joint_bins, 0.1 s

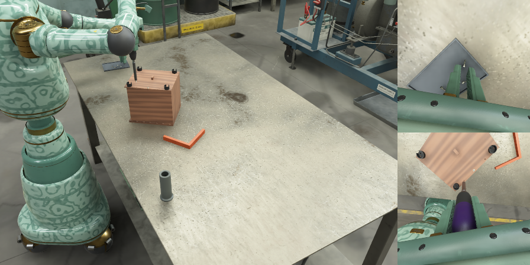R joints 99 45 -76 115 147 -131 100, 409 -186 1129, -1 0 -100, 34 -94 0, 30. L joints 50 39 -48 53 85 -92 60, 528 420 789, 0 0 -100, 45 -89 0, 13. Torso joints 365. Base. Camera 7 -1523 1711, 37 71 -59, 88 -47 -1

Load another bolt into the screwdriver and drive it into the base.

128 128 128 129 127 129 129 0 127 128 128 127 127 130 127 29 128 128 128 128
